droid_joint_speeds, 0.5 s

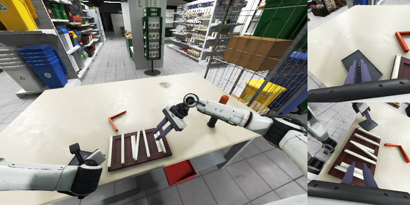R joints 54 51 -63 97 -81 66 -70, 466 -128 59, 0 62 -78, 97 18 15, 28. L joints 84 31 -123 123 -148 100 140, 451 234 29, 61 43 -67, 57 -82 -1, 13. Torso joints 318. Base. Head -16 38. Camera 153 -24 540, 76 -22 -61, -27 -96 0

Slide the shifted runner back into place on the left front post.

[0.27, -0.28, -0.20, 0.09, -0.42, 0.25, -0.05, 0.78, 0.06, 0.03, 0.05, 0.07, 0.06, 0.05, -0.04, 0.90, 0.000, 0.000, 0.000, 0.000, 0.00, 0.00]
